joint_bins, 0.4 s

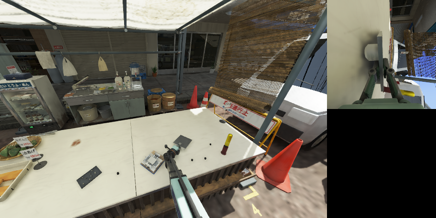R joints 7 63 44 121 -101 -44 26, 743 -247 35, 60 -77 -20, 12 -16 98, 7. Torso joints 630. Base. Head -17 29. Camera 42 143 886, 83 -26 -49, -30 -96 0

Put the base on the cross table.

128 131 126 126 131 129 123 0 128 128 128 128 128 128
